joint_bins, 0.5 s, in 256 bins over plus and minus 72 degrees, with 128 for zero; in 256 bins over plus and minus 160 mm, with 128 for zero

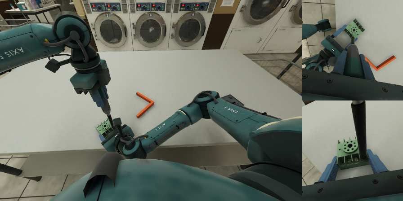R joints 61 17 -107 115 -11 -73 -88, 407 77 19, 77 44 -46, 50 -87 0, 65. L joints 96 24 -83 101 -82 99 144, 417 52 203, -1 1 -100, 91 -42 -1, 28. Torso joints 313. Base. Head -17 46. Camera 106 -24 482, 66 -21 -72, -30 -95 0

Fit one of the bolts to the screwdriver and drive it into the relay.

128 128 128 128 128 128 128 128 126 128 127 129 126 126 128 0 128 128 128 128 128 128
